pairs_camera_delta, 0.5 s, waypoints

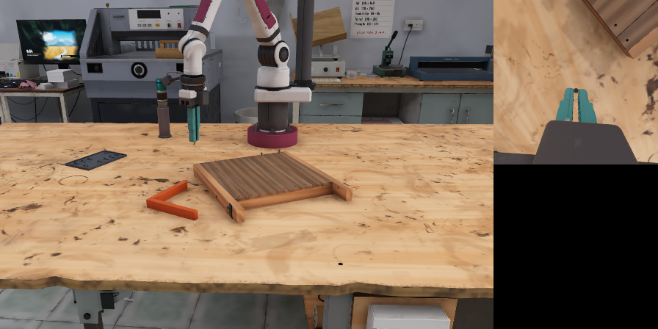R -149 -79 1161, -3 93 37, -44 32 -84, 6. Camera 384, -1 -94 -33

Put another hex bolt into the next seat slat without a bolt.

position x=+112 y=+3 z=-26 rotation rx=-9.1 ry=+6.9 rz=-18.8 grip=-1
